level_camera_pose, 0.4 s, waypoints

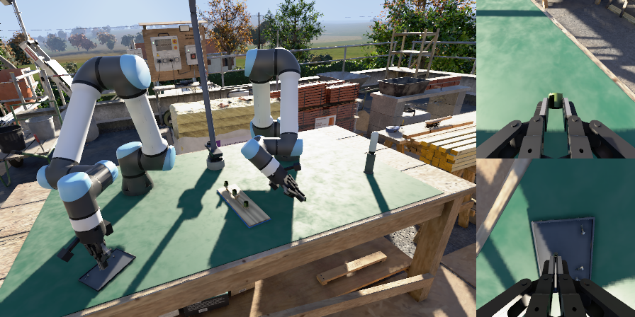R -453 619 609, 0 100 0, -85 0 52, 2. L 215 604 909, 69 71 -16, -22 -1 -97, 19. Camera 676, -2 43 90, 100 5 0
R387655402500600500415500552002 L554651477569571484478499403019

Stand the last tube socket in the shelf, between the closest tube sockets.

R387651402500600501415500552000 L554651477569571483477499403000
